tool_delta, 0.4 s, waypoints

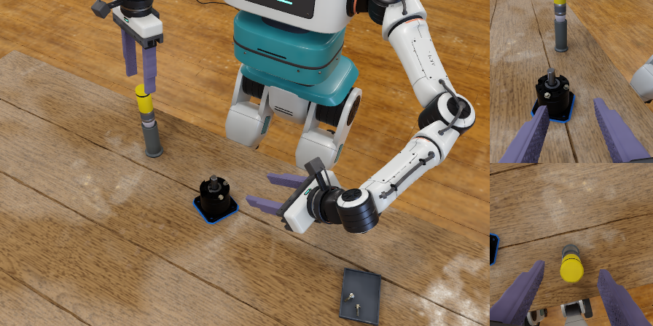R -234 704 894, -9 99 -8, -62 0 78, 70. L 42 817 662, -59 53 61, 65 -14 75, 60. Base. Camera 945, 0 74 67, 100 0 0

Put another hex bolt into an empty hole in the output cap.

R500500500 L422499406513453478500 B500500500
